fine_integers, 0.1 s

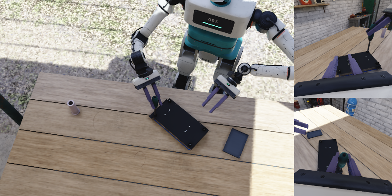R 578 -120 226, 45 57 -68, 78 -62 0, 31. L 488 122 215, 82 -38 -42, -42 -91 0, 40. Base. Camera 1207 166 1661, -40 -22 -89, -41 91 -4
57773,-12004,22556,-23457,-11334,-10155,3053,48798,12247,21466,24123,-5305,15326,4020,0,0,0

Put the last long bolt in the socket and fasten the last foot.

57681,-11903,22556,-23452,-11334,-10157,2057,48796,12247,21438,24123,-5303,15324,4020,0,-2,-2
